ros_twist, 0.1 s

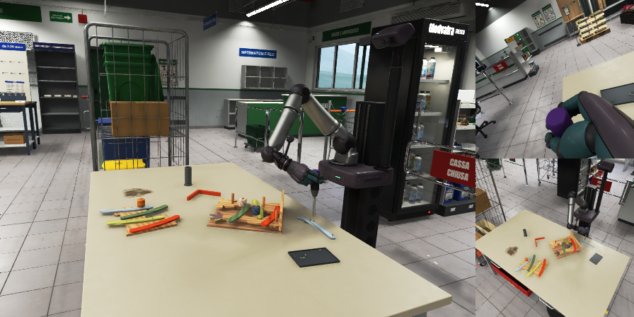R 367 221 199, -86 24 -46, 26 96 1, 3, tips 17 41 123, 23 59 125, 6 59 124, -10 43 56, -22 42 51. Base. Camera 1208 1304 573, -39 -90 -22, -92 39 3

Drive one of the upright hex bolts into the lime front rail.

twist: {linear: {x: 0.000, y: 0.000, z: 0.000}, angular: {x: 0.00, y: 0.00, z: 0.00}}
gripper: {position: 0.000}
thumb: {thumb_x: 0.000, thumb_y: 0.000, thumb_z: 0.000}
index: {index_x: 0.000, index_y: 0.000, index_z: 0.000}
middle: {middle_x: 0.000, middle_y: 0.000, middle_z: 0.000}
ring: {ring_x: 0.000, ring_y: 0.000, ring_z: 0.000}
little: {little_x: 0.000, little_y: 0.000, little_z: 0.000}
cmd_vel: {linear: {x: 0.000, y: 0.000}, angular: {z: 0.00}}
